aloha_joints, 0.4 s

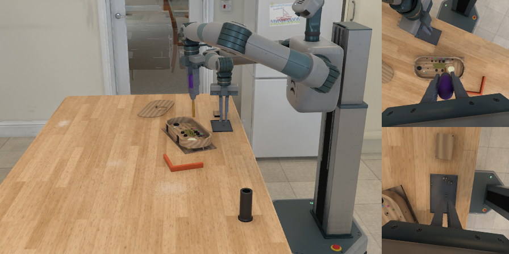R joints 78 32 -82 134 -97 97 -164, 420 -99 810, 0 3 -100, -100 10 0, 11. L joints 117 22 -104 98 -63 83 -79, 570 58 995, -4 -3 -100, -50 87 0, 34. Torso joints 584. Base. Camera 646 1947 1562, -3 -93 -36, -100 4 -1
[2.045, 0.390, -1.820, 1.708, -1.102, 1.447, -1.381, 0.27, 1.360, 0.564, -1.425, 2.332, -1.688, 1.692, -2.868, 0.08, 0.584, 0.000, 0.000, 0.000]

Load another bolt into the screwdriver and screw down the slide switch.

[2.046, 0.391, -1.820, 1.709, -1.102, 1.448, -1.381, 0.19, 1.320, 0.569, -1.455, 2.326, -1.746, 1.674, -2.917, 0.08, 0.584, 0.000, 0.000, 0.000]
